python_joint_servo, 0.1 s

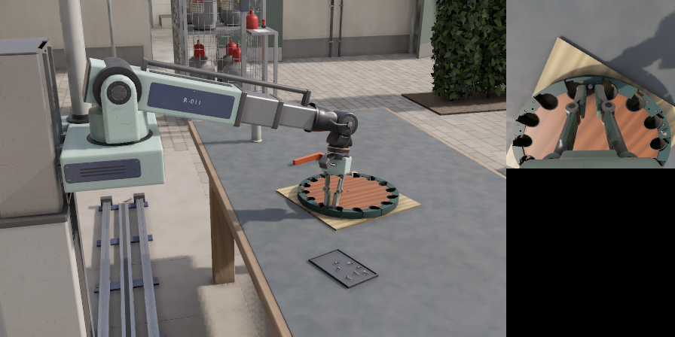R joints -5 76 90 90 -9 -86 138, 630 16 45, -16 -18 -97, -75 66 0, 14. Torso joints 695. Base. Camera 83 -1375 728, 21 91 -37, 97 -22 -1
arm.servo_j([-0.095, 1.318, 0.090, 0.090, -0.163, -1.496, 2.414])
arm.gripper.move(0.014)
torso.move(0.695)
base.move(0.000, 0.000, 0.000)

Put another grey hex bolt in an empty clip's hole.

arm.gripper.move(0.021)
